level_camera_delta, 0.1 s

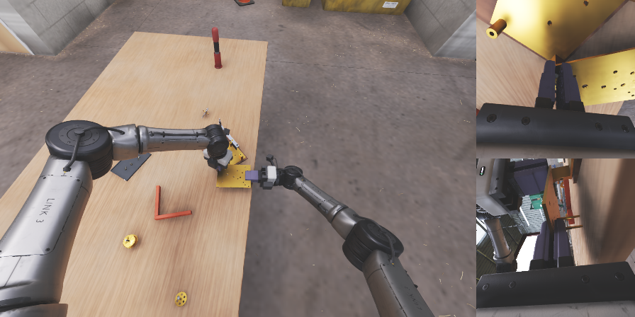R 39 672 308, -100 0 3, 0 100 1, 3. L -73 657 350, 0 100 0, 89 0 -46, 6. Base. Head 8 60. Camera 712, 0 87 50, 100 0 0

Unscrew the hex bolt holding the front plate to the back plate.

R500500500500500500497 L500500500500443500499 B500500500
